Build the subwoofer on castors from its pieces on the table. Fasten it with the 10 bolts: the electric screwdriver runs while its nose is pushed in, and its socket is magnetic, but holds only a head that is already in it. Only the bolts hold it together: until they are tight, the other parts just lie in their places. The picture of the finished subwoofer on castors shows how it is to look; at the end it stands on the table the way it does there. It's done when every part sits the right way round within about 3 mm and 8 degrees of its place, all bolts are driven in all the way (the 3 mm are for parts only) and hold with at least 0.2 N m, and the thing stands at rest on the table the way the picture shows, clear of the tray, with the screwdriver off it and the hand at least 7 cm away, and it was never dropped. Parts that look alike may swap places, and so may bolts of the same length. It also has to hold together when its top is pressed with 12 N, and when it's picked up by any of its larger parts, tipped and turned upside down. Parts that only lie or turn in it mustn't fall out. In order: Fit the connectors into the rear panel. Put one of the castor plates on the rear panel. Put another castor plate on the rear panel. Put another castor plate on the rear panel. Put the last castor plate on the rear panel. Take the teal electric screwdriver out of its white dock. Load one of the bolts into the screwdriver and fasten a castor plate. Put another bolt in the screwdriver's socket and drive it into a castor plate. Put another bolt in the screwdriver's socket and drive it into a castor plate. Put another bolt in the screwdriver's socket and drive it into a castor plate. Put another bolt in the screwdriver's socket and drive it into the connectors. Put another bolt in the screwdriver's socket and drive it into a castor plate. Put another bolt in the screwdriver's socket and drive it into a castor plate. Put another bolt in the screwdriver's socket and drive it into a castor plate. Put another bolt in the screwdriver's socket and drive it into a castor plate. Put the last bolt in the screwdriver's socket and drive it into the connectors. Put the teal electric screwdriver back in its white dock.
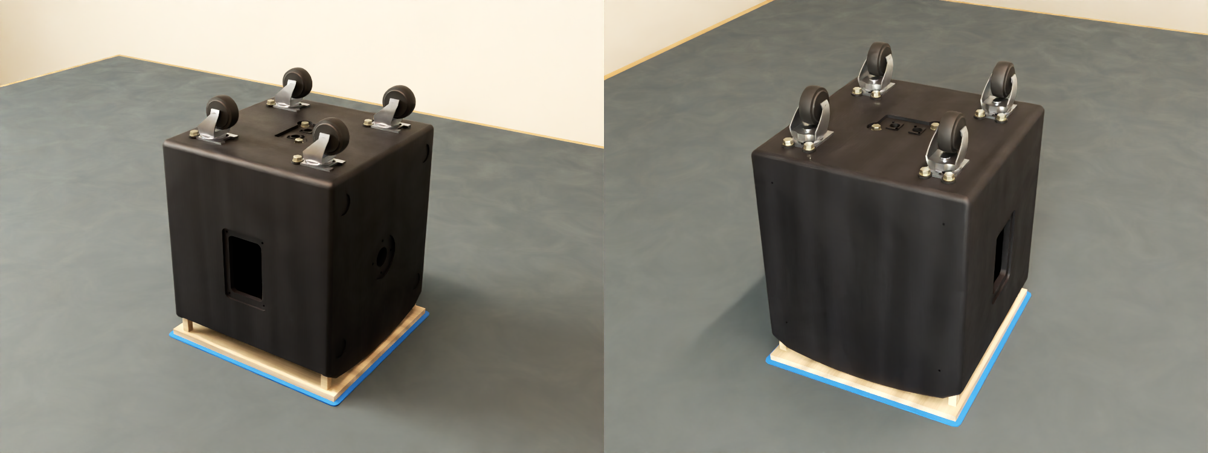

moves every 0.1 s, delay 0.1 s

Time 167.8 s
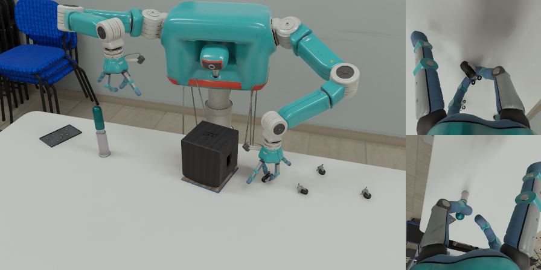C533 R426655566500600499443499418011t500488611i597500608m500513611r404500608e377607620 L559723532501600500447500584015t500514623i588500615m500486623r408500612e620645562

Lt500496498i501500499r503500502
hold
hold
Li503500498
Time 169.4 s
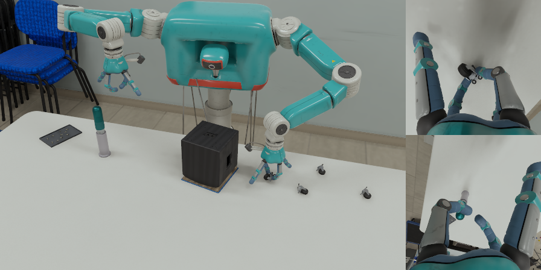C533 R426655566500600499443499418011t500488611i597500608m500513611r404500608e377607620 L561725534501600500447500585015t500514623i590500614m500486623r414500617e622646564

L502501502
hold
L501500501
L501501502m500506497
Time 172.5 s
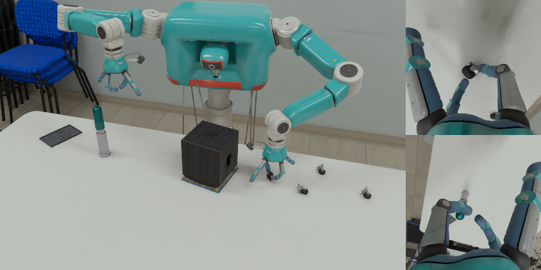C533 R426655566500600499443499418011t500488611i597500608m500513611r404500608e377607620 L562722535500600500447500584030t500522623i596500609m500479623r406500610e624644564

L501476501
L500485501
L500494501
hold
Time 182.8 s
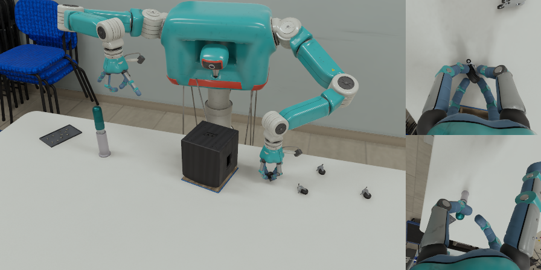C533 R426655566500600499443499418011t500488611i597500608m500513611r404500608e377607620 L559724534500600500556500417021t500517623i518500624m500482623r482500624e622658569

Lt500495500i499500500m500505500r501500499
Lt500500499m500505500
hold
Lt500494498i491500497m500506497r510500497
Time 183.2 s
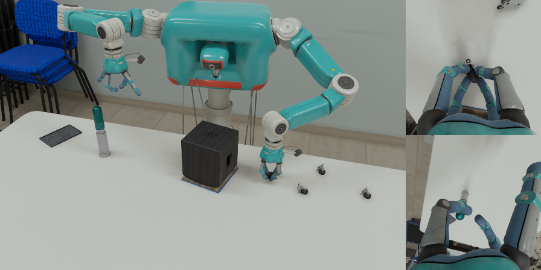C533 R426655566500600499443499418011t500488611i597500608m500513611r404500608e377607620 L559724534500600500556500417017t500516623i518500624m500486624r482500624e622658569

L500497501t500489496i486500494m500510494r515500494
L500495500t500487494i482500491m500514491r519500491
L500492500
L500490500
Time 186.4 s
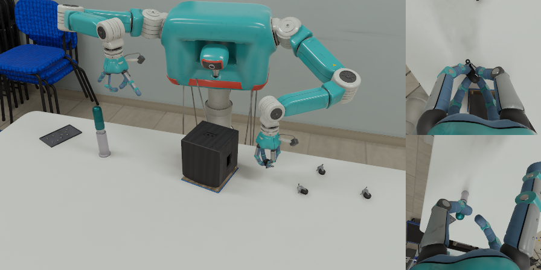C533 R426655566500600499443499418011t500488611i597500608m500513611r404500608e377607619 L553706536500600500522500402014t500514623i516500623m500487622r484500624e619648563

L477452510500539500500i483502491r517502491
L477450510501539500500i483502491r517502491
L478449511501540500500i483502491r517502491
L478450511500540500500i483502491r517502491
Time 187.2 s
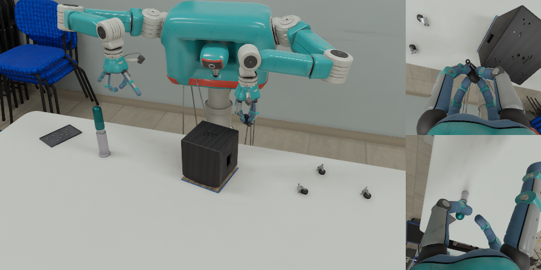C533 R426655566500600499443499418011t500488611i597500608m500513611r404500608e377608619 L534666545501600500418500443014t500514623i516500623m500487622r484500624e603624553

L464494517501540501500i483502491m500513494r517502491
L461510520500540501500i483502491r517502491
L459520521500539500500i483502491r517502491
L459519520500538500500i483502491r517502491
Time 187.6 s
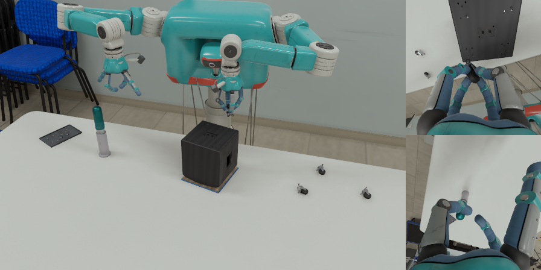C533 R426655566500600499443499418011t500488611i597500608m500513611r404500608e377606619 L518666553501600500400501500014t500514623i516500623m500487623r484500624e587623550

L464519518500533501500i483502491r517502491
L472518515500527501500i483502491r517502491
L483514509500517501500i483502491r517502491
L492509505500508500500i483502491r517502491
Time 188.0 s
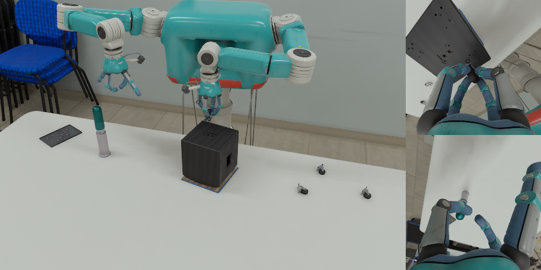C533 R426655566500600499443499418011t500488611i597500608m500513611r404500608e377606620 L503675559501600501410500544014t500514623i516500623m500487623r484500624e574627551

L498504502i483502491r517502491
Li483502491r517502491
L500498501499500501500i483502491r517503491
Li483503491r517503491
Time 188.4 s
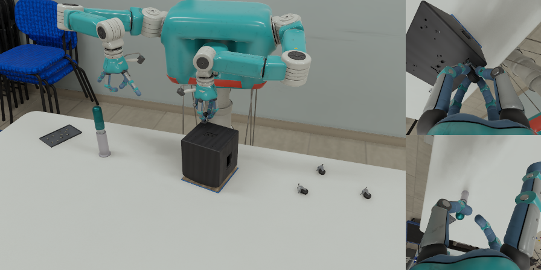C533 R426655566500600499443499418011t500488611i597500608m500513611r404500608e377606620 L502677560500600500412500548014t500514623i516500623m500487623r484500624e574628551

L500498500500500500500i483503491r517503491
L501498500i483503491r517503491
Li483503491r517503491
Li483503491r517503491
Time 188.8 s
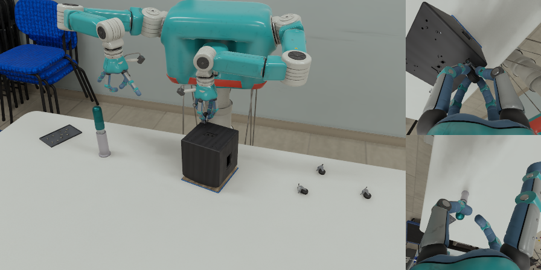C533 R426655566500600499442499418011t500488611i597500608m500513611r404500608e377606620 L502677560500600500412500548014t500514623i516500623m500487623r484500624e574628551

Li483503491r517503491
L500498501i483503491r517503491
Li483503491r517503491
Li483503491r517503491
Li483503491r517503491
Li483503491r517503491
Li483503491r517503491
Li483503491r517503491
Li483503491r517503491
Li483503491r517503491
Li483503491r517503491
Li483503491r517503491
Li483503491r517503491
L500501501i483503491m499512494r517503491
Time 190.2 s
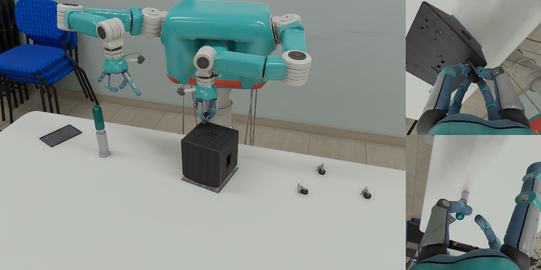C533 R426655566500600499443499418011t500488611i597500608m500513611r404500608e377606620 L502677560500600500412500548014t500514623i516500623m500487623r484500624e574628551

L500503502i483503491m499512494r517503491
L501504502500501500500i483503491m499512494r517503491
L501503501i483503491m499512494r517503491
L501503500i483503491m499512494r517503491
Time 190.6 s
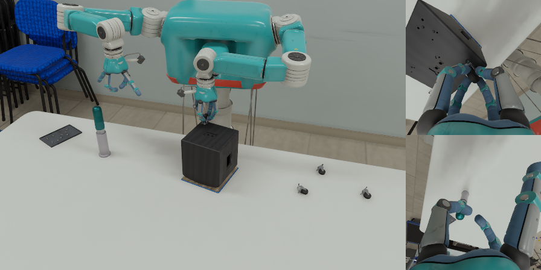C533 R426655566500600499443499418011t500488611i597500608m500513611r404500608e377606620 L502679560500600500413500549014t500514623i516500623m500487623r484500624e574629551

L500504501i483503491m499512494r517503491
L500504501i483503491m499512494r517503491
L500504501i483503491m499512494r517503491
L500503501i483503491m499512494r517503492
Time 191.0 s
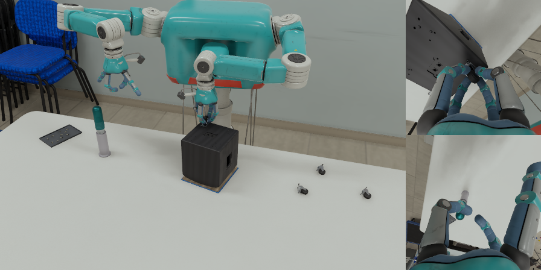C533 R426655566500600499443499418011t500488611i597500608m500513611r404500608e377606620 L502681560500600500413500549014t500514623i516500623m500487623r484500623e574630551

L500498501i483503492r517503492
Li483503492m499513494r517503492
Li483503491r517503491
Li483503491r517503491
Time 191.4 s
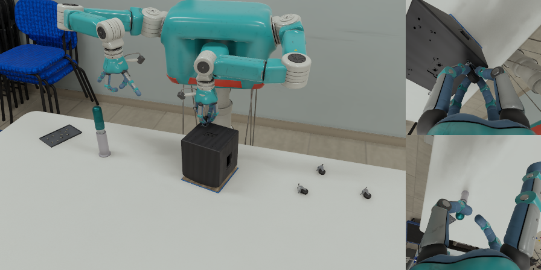C533 R426655566500600499443499418011t500488611i597500608m500513611r404500608e377606620 L502681560500600500413500549014t500514623i516500624m500487623r484500624e574630551

Li483503491r517503491
Li483503491m499512493r517503491
Li483503491m499512493r517503491
Li483503491m499512494r517503492
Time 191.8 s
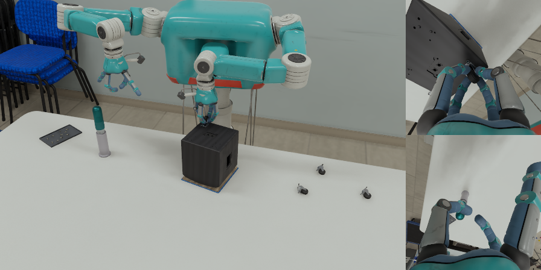C533 R426655566500600499443499418011t500488611i597500608m500513611r404500608e377606620 L502681560500600500413500549014t500514623i516500624m500487623r484500624e574630551

Li483503491m499512494r517503491
Li483503491m499512494r517503491
Li483503491m499512494r517503491
Li483503491m499512494r517503491
Li483503491m499512494r517503491
Li483503491m499512494r517503491
Li483503491m499512494r517503491
Li483503491m499512494r517503491
Li483503491m499512494r517503491
Li483503491m499512494r517503491
Li483503491r517503492
Li483503491r517503492
Li483503491r517503492
L501499501i483503491m499512494r517503491
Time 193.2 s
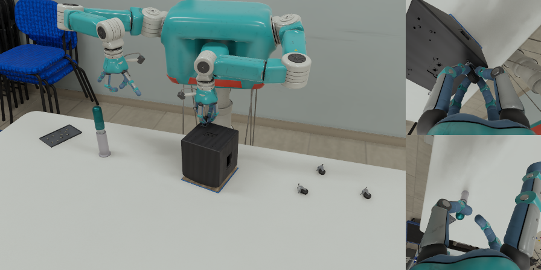C533 R426655566500600499443499418011t500488611i597500608m500513611r404500608e377606620 L502681560500600500413500549014t500514623i516500623m500487623r484500624e574630551

L501500501i483503491m499512494r517503491
Li483503491m499512494r517503491
L500500501i483503491m499512494r517503491
Li483503491m499512494r517503491
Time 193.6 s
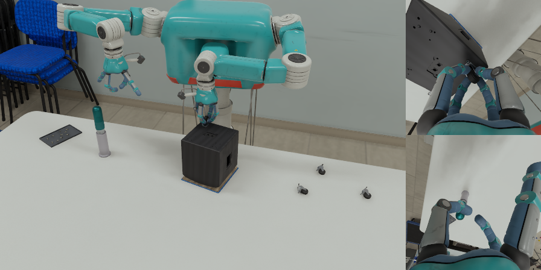C533 R426655566500600499443499418011t500488611i597500608m500513611r404500608e377606620 L503681560500600500413500549014t500514623i516500623m500487623r484500624e574630551

Li483503491m499512494r517503491
Li483503491m499512495r517503492
Li483503491m499512495r517503492
Li483503491m499512494r517503491
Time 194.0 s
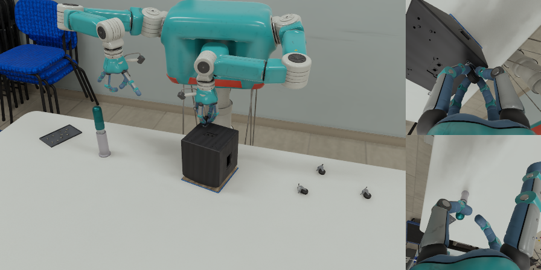C533 R426655566500600499443499418011t500488611i597500608m500513611r404500608e377606620 L502681560500600500413500548014t500514623i516500623m500487623r484500624e574630551

Li483503491m499512494r517503491
Li483503491m499512494r517503491
Li483503491m499512494r517503491
Lt500490495i484502491m499511494r516503492
Lt500495498i492502497m500506498r508502497
Lt500501500i500500501m500500501r500500501
Lt500502500i501500500m500498500r498500500
Lt500503499i502500499m500497499r497500499
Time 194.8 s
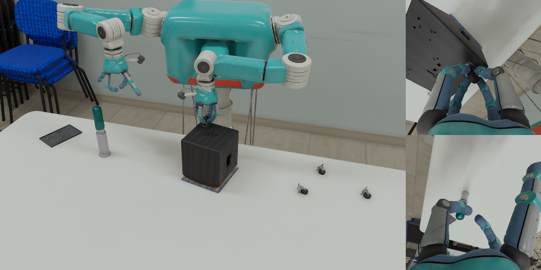C533 R426655566500600499443499418011t500488611i597500608m500513611r404500608e377606620 L503681560500600500413500549017t500516623i518500624m500485624r483500625e574630551

Lt500503500i503500499m500496499r496500499
Lt500508500i509500499m500491500r492500499
Lt500510501i510500500m500489501r490500500
Lt500508500i507500500m500491500
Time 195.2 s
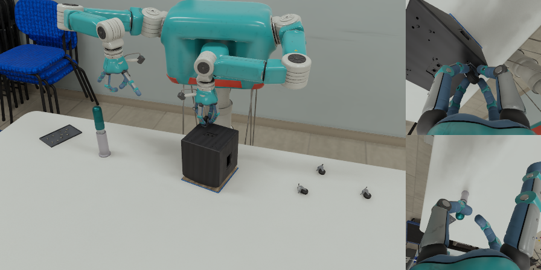C533 R426655566500600499443499418011t500488611i597500608m500513611r404500608e377606620 L502682560500600500413500549029t500522623i523500623m500479623r478500623e574631551

Lm500495500r496500500
hold
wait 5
L500497501
L500493501
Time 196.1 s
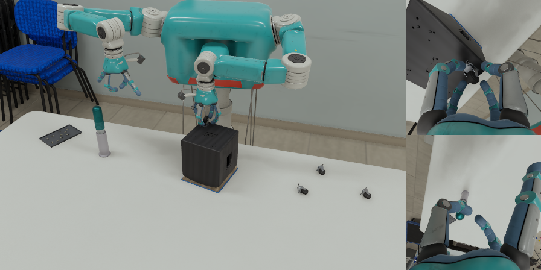C533 R426655566500600499443499418011t500488611i597500608m500513611r404500608e377606620 L502681560500600500413500549041t500527623i528500623m500473623r472500623e574630551

L500488500
L500484500
L500480501
L500482501
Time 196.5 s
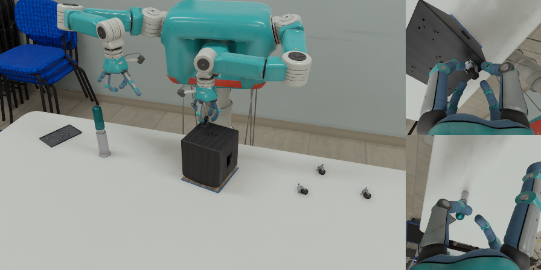C533 R426655566500600499443499418011t500488611i597500608m500513611r404500608e377606620 L502677560500600500413500549041t500527623i528500623m500473623r472500623e574627551

L500487501
L501492501
hold
hold
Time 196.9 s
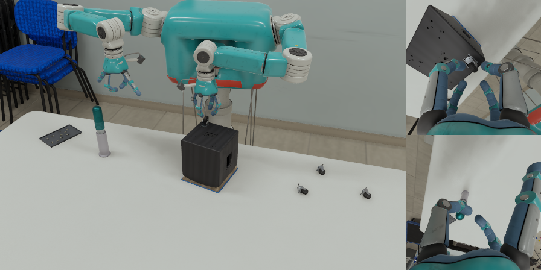C533 R426655566500600499443499418011t500488611i597500608m500513611r404500608e377606620 L503672560500600500413500549041t500527623i528500623m500473623r472500623e574625551

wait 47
Lt500502501i503500501m500498501r497500501
Lt500512503i517500504m500488503r484500504
Lt500528504i541500500m500472504r464500501
Lt500535501i558500488m500462500r444500490
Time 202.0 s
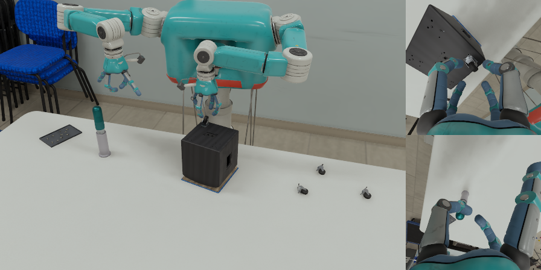C533 R426655566500600499443499418011t500488611i597500608m500513611r404500608e377606620 L503672560500600500413500549066t500541627i545500627m500461627r457500627e574625551

Lt500530497i550500482m500466497r449500483
Lt500519496r472500488
Lm500491497r489500493
Li505500496r492500494
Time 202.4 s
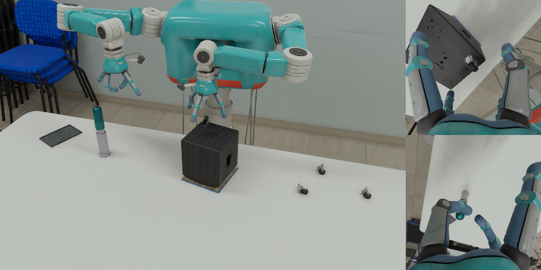C533 R426655566500600499443499418011t500488611i597500608m500513611r404500608e377606620 L503672560500600500413500549126t500571624i593500611m500428624r410500614e574625551

Li503500498
hold
Lr498500498
hold
hold
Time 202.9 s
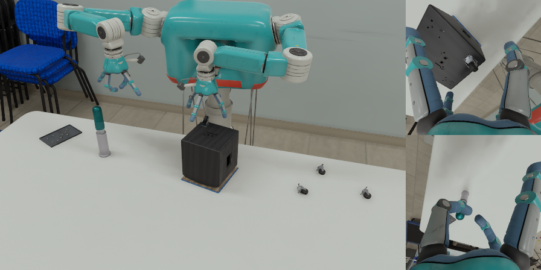C533 R426655566500600499443499418011t500488611i597500608m500513611r404500608e377606620 L503672560500600500413500549126t500573623i596500609m500428623r405500610e574625551

L500498500t500498500m500502500
L504498498499504501500t500490500m500510500
L511498495499509501500t500489500m500512500
L522497489500518500500t500490499m500511499
L532496483500527500500t500492499m500511499
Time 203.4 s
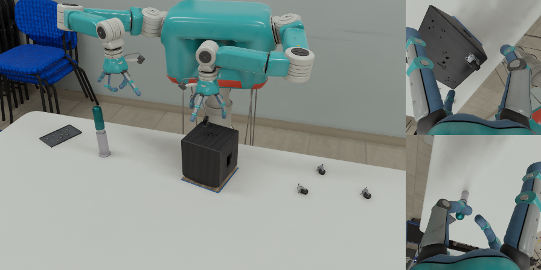C533 R426655566500600499443499418011t500488611i597500608m500513611r404500608e377606620 L506672558500600499418500557111t500562624i596500609m500438624r406500610e579625550

L539498478500533500500t500494500m500511500
L542500476500536500500t500495500m500512500
L543500476500537500500t500494500m500513500
L543499476500537500500t500493500m500512500
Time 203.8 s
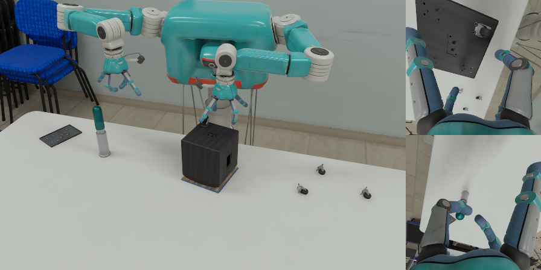C533 R426655566500600499443499418011t500488611i597500608m500513611r404500608e377606620 L525672547499600500461500592087t500553623i596500609m500454623r406500610e598625552

L543501477500534499500t500492500m500512500
L543504478499529499500t500492500m500512500
L540512480499521500500t500492500m500512500
L537521481500512500500t500491500m500512500
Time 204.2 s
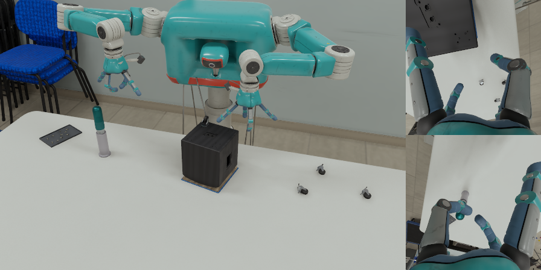C533 R426655566500600499443499418011t500488611i597500608m500513611r404500608e377606620 L544675537499600500503500600063t500544623i596500609m500468623r406500610e614626557

L536528481500505500500t500488500m500512500
L535531482t500488500m500505500
L534533483t500488500m500505500
L533532483t500488500m500504500
